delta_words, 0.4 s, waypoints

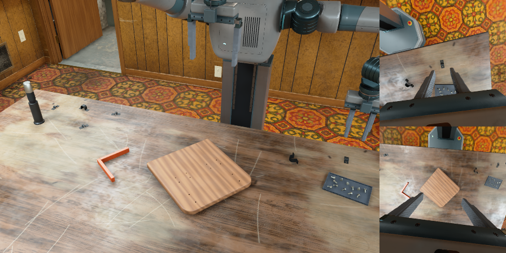R 66 421 976, 0 100 0, 92 0 -40, 125. L 593 736 996, 0 100 1, 92 0 -40, 48. Base. Camera 857, -1 57 82, 100 1 0

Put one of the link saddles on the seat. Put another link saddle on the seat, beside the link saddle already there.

R left 78 down 68 away 66 cw 12 close 20 L left 3 down 64 away 2 tipaway 0 close 18 B500500500
